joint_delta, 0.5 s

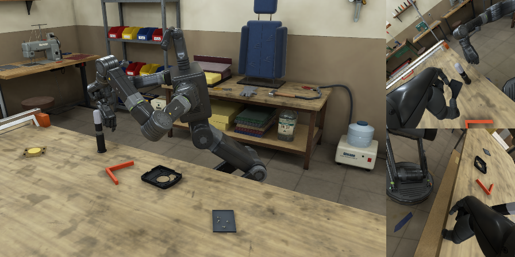R joints 87 16 -73 83 98 -90 -63, 470 7 69, 13 -17 -98, -62 75 -21, 26, tips 15 19 124, 15 75 125, 6 44 74, -10 41 66, -22 39 59. L joints 85 65 -32 105 106 -98 2, 426 293 294, -9 -10 -99, -70 71 0, 25, tips 17 -20 106, 16 -75 108, 6 -45 62, -10 -43 56, -22 -42 51. Torso joints 182. Base. Camera 181 1665 734, -9 -92 -39, -99 11 -2

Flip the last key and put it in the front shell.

R499501501496501500495499t500500500i500500500m500500500r500500500l500500499 L503494496497496499502485t500496499i500505499m500500500r500500500l500500500 B389571558
